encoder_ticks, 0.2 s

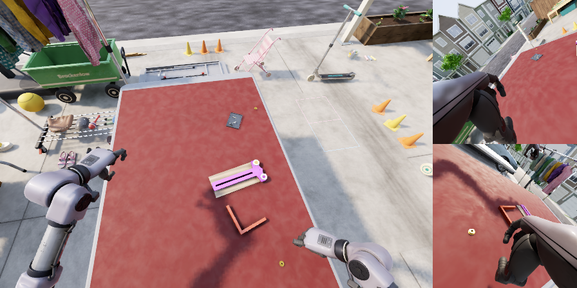R joints -38 52 121 69 -46 -51, 257 -342 834, 0 1 -100, 49 87 1, 15, tips 16 25 108, 23 68 110, 5 43 74, -11 40 66, -27 38 60. L joints 0 38 122 38 -63 -1, 509 359 1027, 26 0 -97, -91 34 -24, 27, tips 15 -18 108, 23 -75 110, 5 -43 74, -11 -40 66, -27 -37 60. Torso joints 528. Base. Head 0 58. Camera 229 -1 1627, 53 0 -85, 0 -100 0
1615,2639,3426,2838,1522,1470,15,16,25,108,23,68,110,5,43,74,-11,40,66,-27,38,60,2048,2480,3431,2477,1327,2035,27,15,-18,108,23,-75,110,5,-43,74,-11,-40,66,-27,-37,60,528,0,0,2048,2047,2708

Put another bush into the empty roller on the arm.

1617,2635,3425,2835,1519,1470,15,16,25,109,23,67,110,5,43,74,-11,40,66,-27,38,60,2049,2480,3431,2478,1327,2035,27,16,-18,108,24,-75,109,5,-43,74,-11,-40,66,-27,-37,60,528,10,49,1990,2049,2708
